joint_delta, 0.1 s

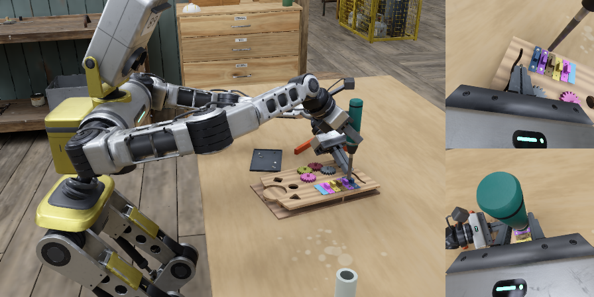R joints 106 14 -98 63 -99 55 -144, 674 -19 185, 66 25 -71, 35 -94 0, 33. L joints 71 19 -58 52 -92 54 -37, 683 61 43, 45 -63 -63, -82 -57 -1, 2. Torso joints 241. Base. Camera 447 -1137 691, -9 90 -43, 100 8 -4

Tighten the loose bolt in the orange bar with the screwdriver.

R493509494508490491509468 L499499499498499500500498 B500500500
